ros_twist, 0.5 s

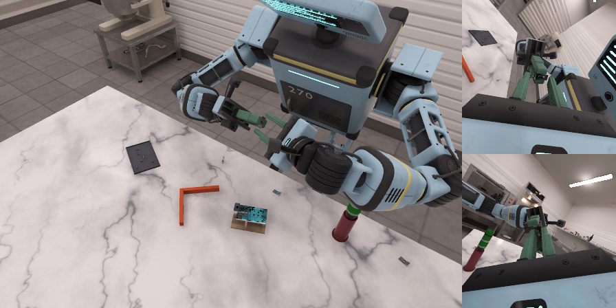R 492 -6 346, 24 91 33, 59 -41 70, 12. L 494 13 344, -41 -90 -17, -70 18 69, 36. Base. Camera 990 261 798, -58 -40 -71, -58 81 1

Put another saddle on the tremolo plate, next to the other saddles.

right_twist: {linear: {x: 0.000, y: 0.000, z: 0.000}, angular: {x: 0.00, y: 0.00, z: 0.00}}
right_gripper: {position: 0.000}
left_twist: {linear: {x: -0.001, y: -0.001, z: 0.000}, angular: {x: 0.00, y: 0.00, z: 0.00}}
left_gripper: {position: 0.000}
cmd_vel: {linear: {x: 0.000, y: 0.000}, angular: {z: 0.000}}
